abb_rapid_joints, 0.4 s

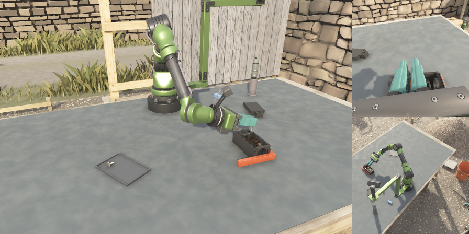R joints 24 51 20 93 39 84 14, 471 130 109, 6 96 -28, 100 -4 8, 10. Camera 1104 -386 493, -84 33 -43, 37 93 -1
MoveAbsJ [24.2,51.2,20.1,92.7,39.0,83.8,13.8], vmax, fine, tool0;
g_MoveTo 10.0;

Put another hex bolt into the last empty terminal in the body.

MoveAbsJ [22.4,57.3,19.8,91.5,42.4,82.4,15.1], vmax, fine, tool0;
g_MoveTo 0.0;
